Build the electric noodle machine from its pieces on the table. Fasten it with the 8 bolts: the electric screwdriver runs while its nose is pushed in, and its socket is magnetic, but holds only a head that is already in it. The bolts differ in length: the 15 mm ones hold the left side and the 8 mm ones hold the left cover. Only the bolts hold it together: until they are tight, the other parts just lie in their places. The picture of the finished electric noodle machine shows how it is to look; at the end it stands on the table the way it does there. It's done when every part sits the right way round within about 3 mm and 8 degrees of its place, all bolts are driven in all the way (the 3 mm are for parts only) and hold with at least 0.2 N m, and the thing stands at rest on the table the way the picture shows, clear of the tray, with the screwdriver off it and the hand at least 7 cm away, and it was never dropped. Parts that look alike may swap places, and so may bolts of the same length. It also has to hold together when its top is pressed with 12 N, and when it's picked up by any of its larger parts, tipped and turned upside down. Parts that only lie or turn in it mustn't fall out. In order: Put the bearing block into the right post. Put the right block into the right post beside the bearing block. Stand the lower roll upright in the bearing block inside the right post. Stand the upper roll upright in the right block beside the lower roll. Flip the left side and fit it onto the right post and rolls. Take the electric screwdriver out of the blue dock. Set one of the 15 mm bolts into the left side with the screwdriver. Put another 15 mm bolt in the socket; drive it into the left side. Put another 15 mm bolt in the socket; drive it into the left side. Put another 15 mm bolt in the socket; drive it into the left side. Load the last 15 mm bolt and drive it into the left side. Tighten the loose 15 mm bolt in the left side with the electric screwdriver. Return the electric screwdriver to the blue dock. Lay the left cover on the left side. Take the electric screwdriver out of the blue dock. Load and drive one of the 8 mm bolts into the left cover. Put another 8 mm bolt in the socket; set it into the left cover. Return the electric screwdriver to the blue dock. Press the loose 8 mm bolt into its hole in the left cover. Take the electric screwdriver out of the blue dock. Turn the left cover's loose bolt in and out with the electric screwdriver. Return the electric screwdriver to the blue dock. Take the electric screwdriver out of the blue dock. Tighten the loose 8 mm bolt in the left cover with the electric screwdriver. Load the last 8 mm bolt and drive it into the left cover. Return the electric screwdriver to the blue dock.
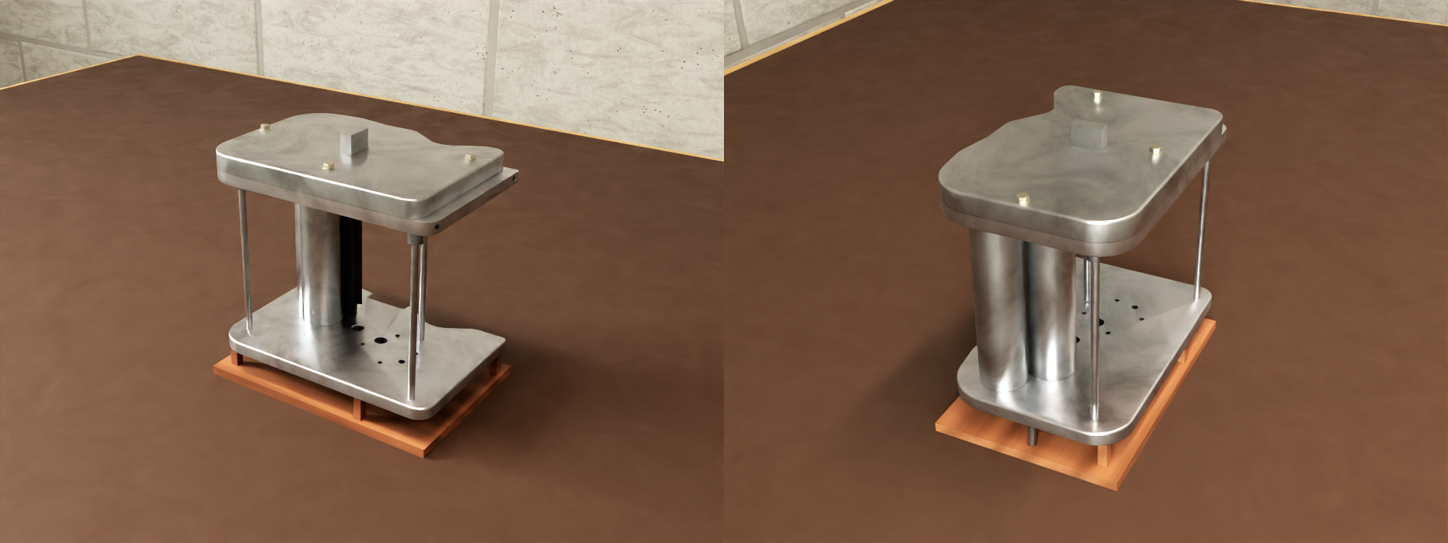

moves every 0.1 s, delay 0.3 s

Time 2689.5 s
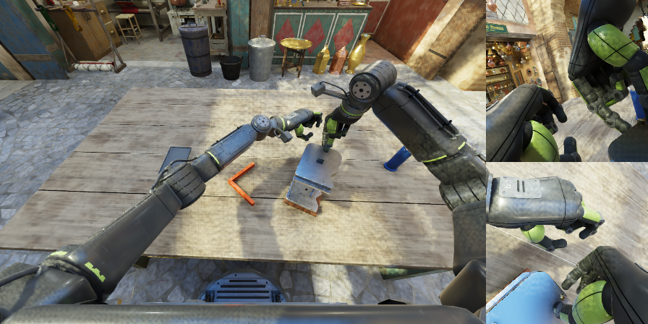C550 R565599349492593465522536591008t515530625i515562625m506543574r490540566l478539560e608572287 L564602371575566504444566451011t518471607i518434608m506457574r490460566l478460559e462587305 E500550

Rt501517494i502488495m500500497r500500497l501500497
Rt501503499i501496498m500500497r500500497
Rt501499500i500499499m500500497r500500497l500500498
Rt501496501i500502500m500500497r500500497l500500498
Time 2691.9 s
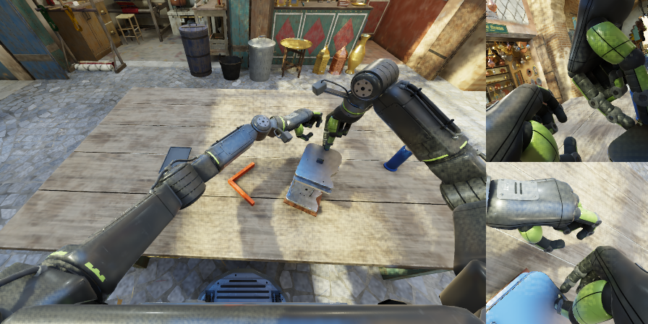C550 R565598349492593465522536591001t515534625i516558625m507543575r490541566l479539560e608571287 L564603371575566504444566451011t518471607i518434608m506457574r490460566l478460559e462587305 E500550

Rt500504499
hold
hold
Ri500499500
Rt501505499
hold
hold
Rt501505499
hold
hold
Rt501506498
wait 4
Ri499499500
hold
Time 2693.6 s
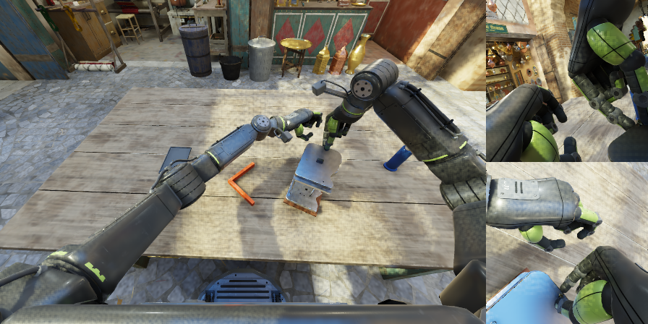C550 R565598349492593465522536591000t515535624i516558625m507543575r490541566l478539560e608571288 L564602371575566504444566451011t518471607i518434608m506457574r490460566l478460559e462587305 E500550

hold
Rt502506499i500498500
hold
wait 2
Rt502507498
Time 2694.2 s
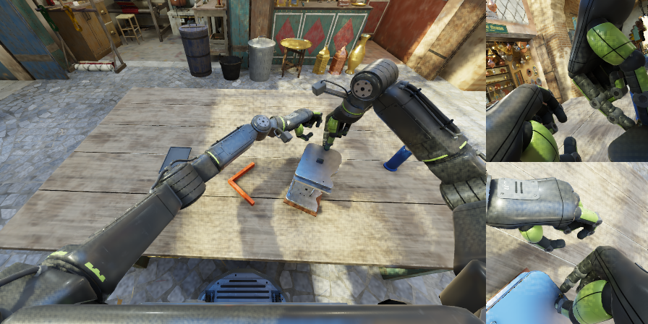C550 R565598349492593465522536591001t515535625i516558626m507543575r490541566l478539560e608571288 L564602371575566504444566451011t518471607i518434608m506457574r490460566l478460559e462587305 E500550

Rt501507498
Ri500498499
Rt501507498
hold
hold
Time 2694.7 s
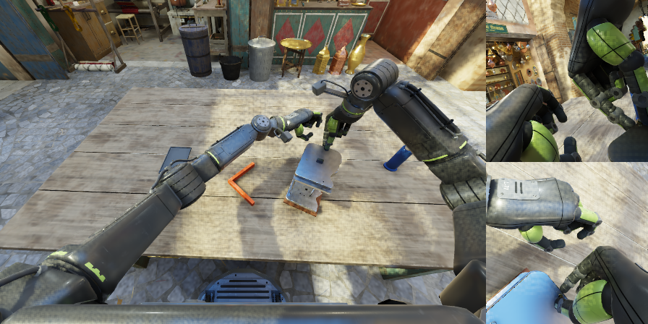C550 R565598349492593465522536591000t515535625i516558626m507543575r490541566l478539560e608571288 L564602371575566504444566451011t518471607i518434608m506457574r490460566l478460559e462587305 E500550

hold
hold
Rt502507498i500498499
hold
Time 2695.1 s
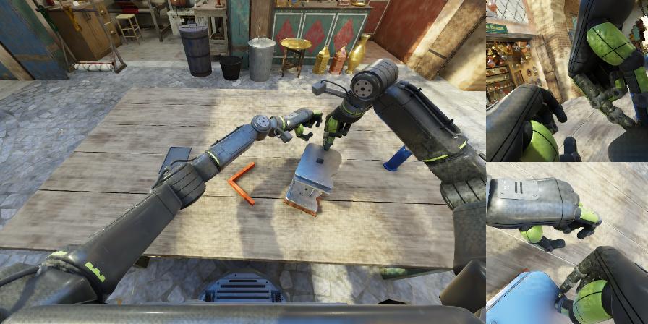C550 R565598349492593465522536591000t515536625i516558626m507543575r490541566l478539560e608571288 L564602371575566504444566451011t518471607i518434608m506457574r490460566l478460559e462587305 E500550

hold
hold
hold
hold
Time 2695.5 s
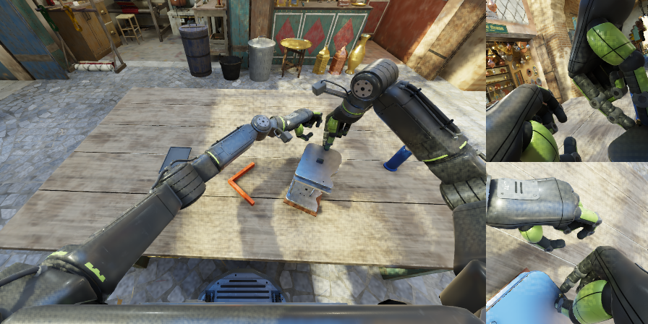C550 R565598349492593465522536591000t515536625i516558625m507543575r490541566l478539560e608571288 L564602371575566504444566451011t518471607i518434608m506457574r490460566l478460559e462587305 E500550

hold
hold
Ri500499499
hold
hold
Rt502507497i500499500
hold
hold
Rt501507498
hold
Ri500499500
hold
hold
Rt502507499
hold
Ri500499500
hold
hold
hold
Rt501507498
hold
hold
hold
hold
hold
hold
hold
hold
hold
Rt502506498
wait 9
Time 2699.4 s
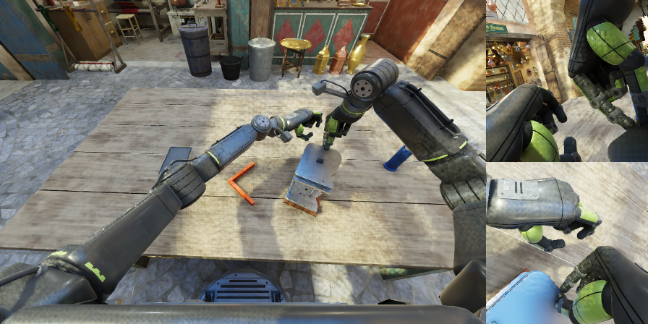C550 R565598349492593465522536591000t515536624i516558626m507543575r490541566l478539560e608571288 L564602371575566504444566451011t518471607i518434608m506457574r490460566l478460559e462587305 E500550

hold
hold
hold
hold
hold
hold
Rt502507498
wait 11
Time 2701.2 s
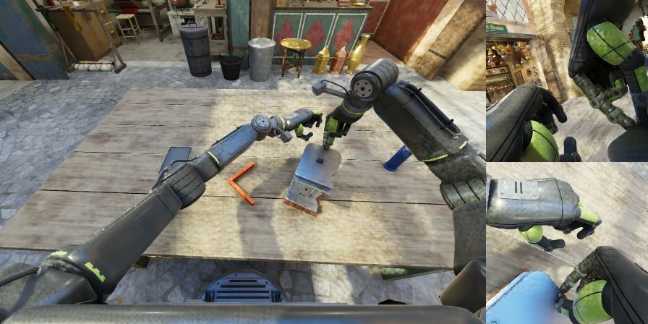C550 R565598349492593465522536591000t515536624i516558626m507543575r490541566l478539560e608571288 L564602371575566504444566451011t518471607i518434608m506457574r490460566l478460559e462587305 E500550

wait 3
Rt501499499i499506500
Rt501498499i499508499
Rt501497499
Rt501497499i499503500
Rt501498500i500500501
Rt500498501
Rt499498501
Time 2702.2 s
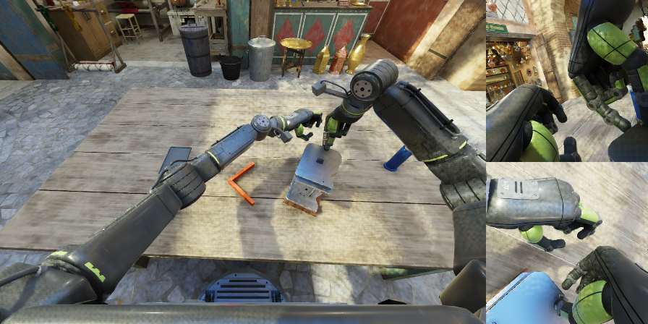C550 R565598350492593465522536591007t516532623i515565625m507543575r490541566l478539560e608571287 L564603371575566504444566451011t518471607i518434608m506457574r490460566l478460559e462587305 E500550

hold
hold
hold
hold
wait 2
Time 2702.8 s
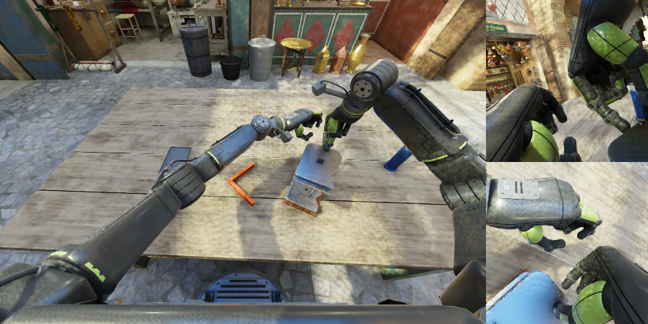C550 R565598349492593465522536591009t515530624i515564626m507543575r490541566l478539560e608571287 L564602371575566504444566451011t518471607i518434608m506457574r490460566l478460559e462587305 E500550

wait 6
R499498499
R499496499
R499494499
R499493499
R499491500
R499489500
R499489499e501491502
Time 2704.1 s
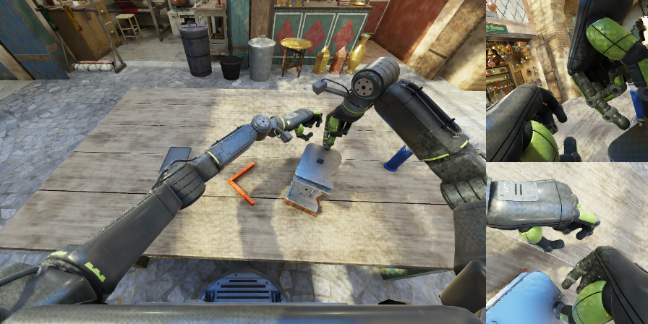C550 R565597349492593465522536591009t515530624i515564626m507543575r490541566l478539560e608571288 L564602371575566504444566451011t518471607i518434608m506457574r490460566l478460559e462587305 E500550

R499493499
R499496499
hold
hold
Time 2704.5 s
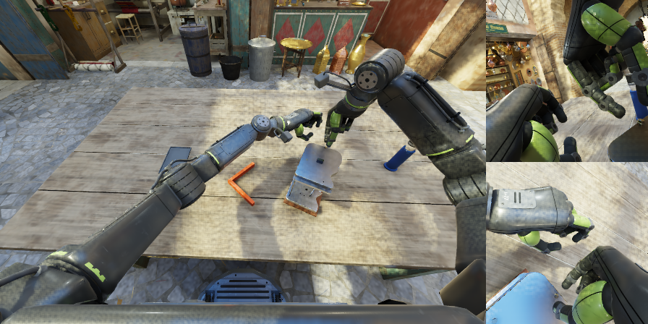C550 R565593350492593465522536591009t515530624i515564626m507543575r490541566l478539560e608569288 L564602371575566504444566451011t518471607i518434608m506457574r490460566l478460559e462587304 E500550

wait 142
R500496499502499500500
R501493500503498501500
R503490501506496503500
R505487503509494505500
R507487504512493506500
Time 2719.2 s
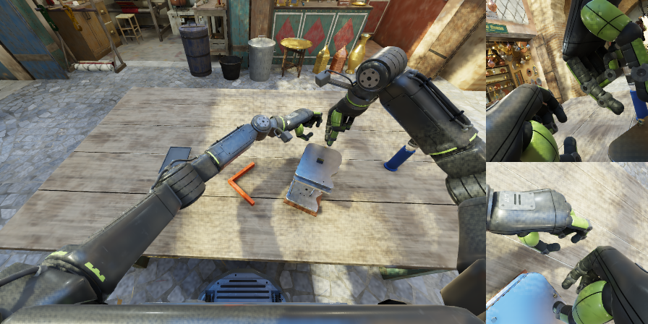C550 R569591350493594467520534592009t515530624i515564626m507543575r490541566l478539560e613566289 L567601372575566505444566450011t518471607i518434608m506457574r490460566l478460559e466585304 E500550

R508488505513492507500 Lt500497500i500504500
R509493505514491508500 L499495497500500502500t500497499i500503499r500500499
R509499505514491509500 L499492495500501504500t500491496i501508496m500500498r500500497l501500498
R510507505514491509500 L500487491501503507500t501486493i502513493m500500497e490478512
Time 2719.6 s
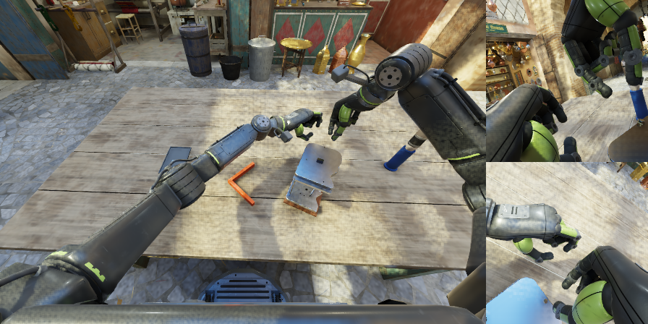C550 R568587352487597481508520598009t515530624i515564626m507543575r490541566l478539560e614568281 L564602371575566504444566451010t518471607i518435608m506457574r490460566l478460559e462587305 E500550

R511514505513492510500 L500483488502504510500m500500497r500500497l501500497
R510522504512492509500 L500478485502504514500t501493498i501506498m500500497r500500497e488451518
R508529503511493509500 L500476482501505517500t499508504i498492506m500500502r500500502l500500502
R507536503510494508500 L500476481501505518500t499509504i498492505m500500502r500500502l500501503
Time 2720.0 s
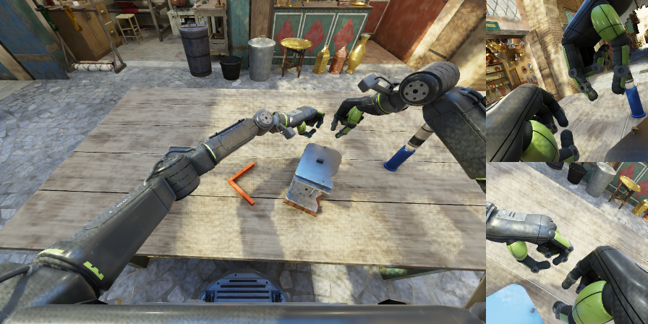C550 R572589355477597497495502600009t515530624i515564626m507543575r490541566l478539560e619570273 L564599369570572503437562453000t518460602i519445603m506457571r490460564l479460557e459582307 E500550

R506542503508495507500 L501480479501505518500r500499503
R504541503507496506500 L502486479501505518500t500504502m500500502r500500502
R502538503505497505500 L501494480502505518500l500500501
R502529502504498503500 L501502481502506518500m500499502
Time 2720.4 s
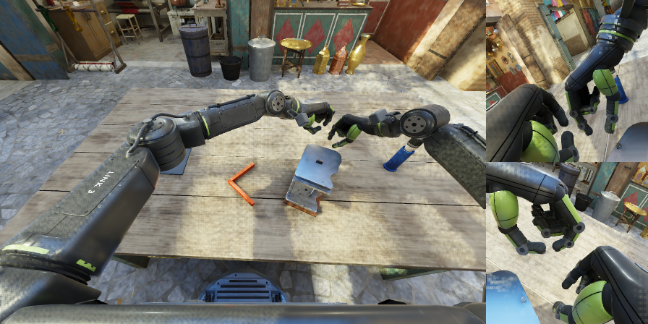C550 R575604358465593508486486598009t515530624i515564626m507543575r490541566l478539560e624575261 L564591362550586500421546459002t517466605i518440607m506457572r490460564l479461559e455562314 E500550

R501518501503498502500 L501506482501506518500
R500508500 L501508484501505516500
L500507486502504514500e520497494
L500505488501503511500
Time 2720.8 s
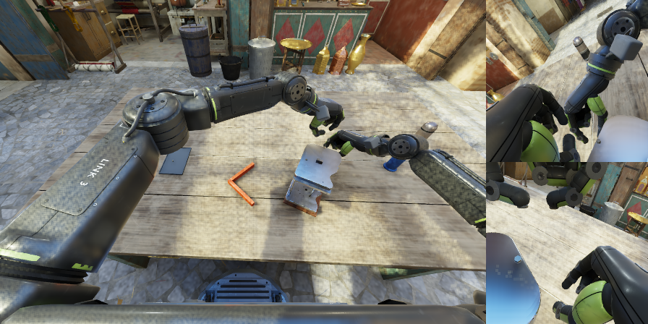C550 R576618359459590513483478596009t515530624i515564626m507543575r490541566l478539560e622581257 L564591354526597500409524467005t518468607i518438608m506457574r490460566l479461560e460549313 E500550

L500502492501502507500
L500499495
L499499498500500501500
hold
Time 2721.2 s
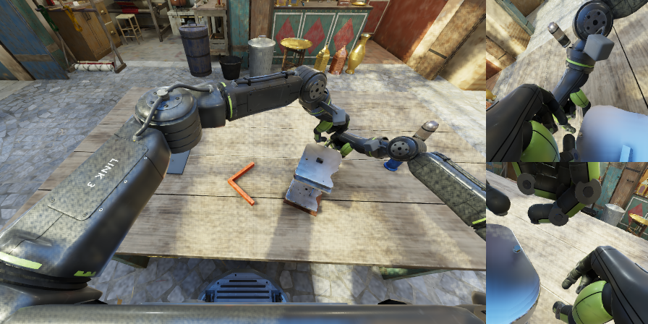C550 R577619359458590513482478596009t515530624i515564626m507543575r490541566l478539560e622582257 L564593349507600500404507472006t518468607i518438608m506456574r490460566l479461560e467545311 E500550

hold
hold
hold
hold
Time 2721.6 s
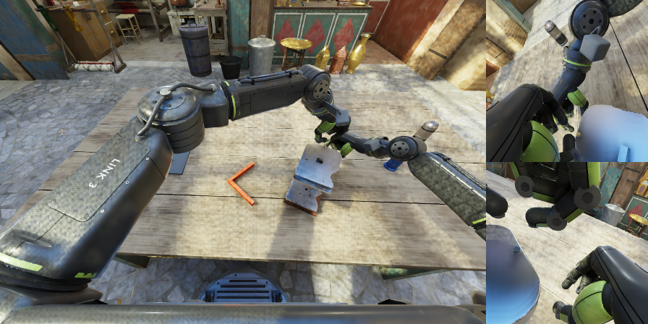C550 R577619359458590513482478596009t515530624i515564626m507543575r490541566l478539560e622582257 L564593348505600501404505473006t518468607i518438608m506456574r490460566l479461560e469545310 E500550

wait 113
L499500499t500499500i500501500
L499501499
L499503499500499500500
L500506499500498500500
L500508499500497500500
L499508499500497500500
L499508500500498500500e503509500
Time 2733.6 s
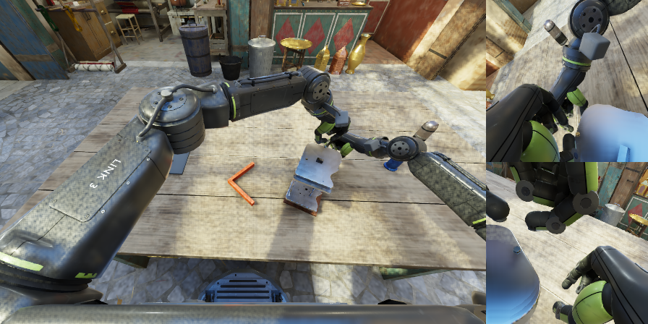C550 R577619359458590513482478596009t515530624i515564626m507543575r490541566l478539560e622582257 L564594349505600501404505472004t518467607i518439608m506456574r490460566l479461560e469545310 E500550

L499506500500498500500
L499505499
L499505498
L499502499
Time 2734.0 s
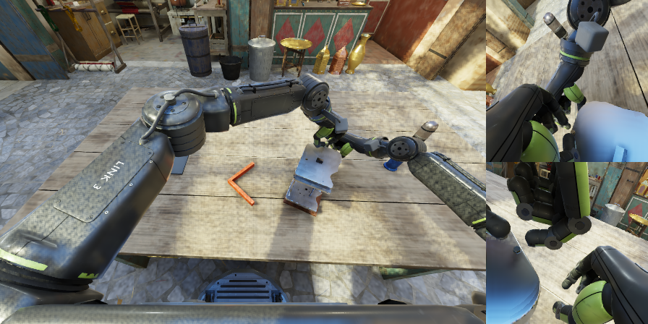C550 R576619359458590513482478596009t515530624i515564626m507543575r490541566l478539560e622581257 L564598349505600500405505469004t518467607i518439608m506456574r490460566l479461560e469548311 E500550

L499502499
L499502499
hold
hold
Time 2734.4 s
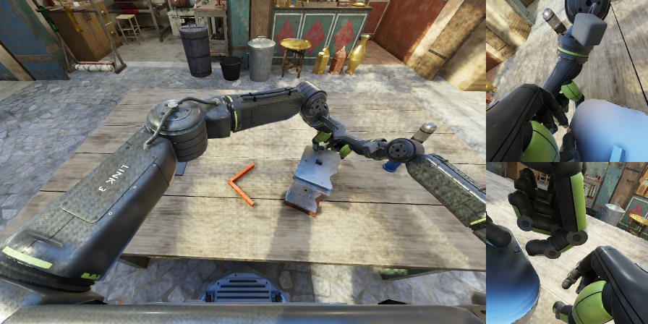C550 R577621359458590513482478596009t515530624i515564626m507543575r490541566l478539560e622582257 L564602349505600500406505467004t518467607i518439608m506456574r490460566l479461560e469551311 E500550

hold
Lt500501500
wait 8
Lt499500501
hold
hold
Lt500501501
hold
hold
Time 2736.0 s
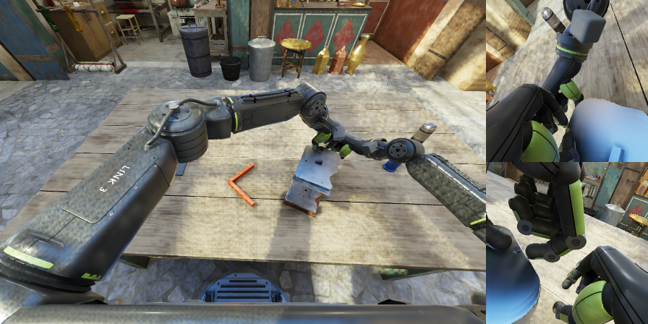C550 R577621360458590513482478596009t515530624i515564626m507543575r490541566l478539560e622582257 L564603349505600500406505467004t518467606i518439608m506456574r490460566l479461560e470551311 E500550

hold
hold
hold
hold
Lt500501500
hold
hold
hold
hold
Lt500501501
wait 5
L499500498
L500501499
hold
Lt500501501
hold
hold
hold
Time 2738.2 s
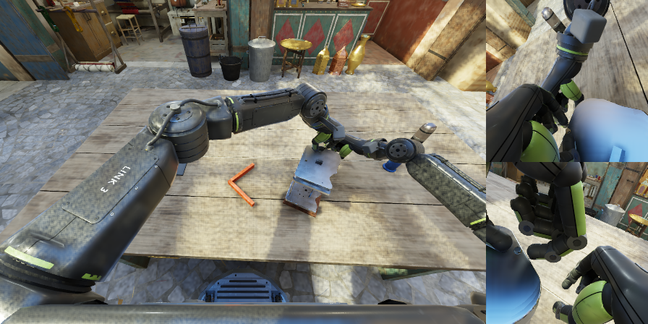C550 R577621360458590513482478596009t515530624i515564626m507543575r490541566l478539560e622582257 L565603349505600500406505467005t517468606i518439608m506456574r490460566l479461560e470551311 E500550

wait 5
L499500498
Lt500500501
Lt500495500i500505500
L499499498
R499499499 Li500505500
L499499499i500505500
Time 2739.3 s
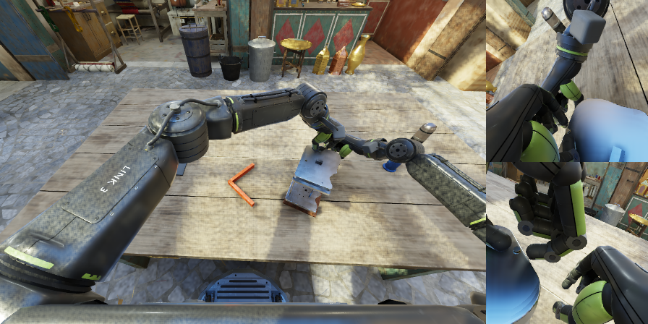C550 R577621360458590513482478596009t515530624i515564626m507543575r490541566l478539560e622583257 L565603349505600500406505467005t517468606i518439608m506456574r490460566l479461560e470551310 E500550

Lt500504500i500505500
Lt500502499i500501499
Lt501499498i501503497m500500498r500500498l500499498
Lt501496498i501503497m500500497r500500497l501500497
Lt501496499i501504498m500500497l501500497
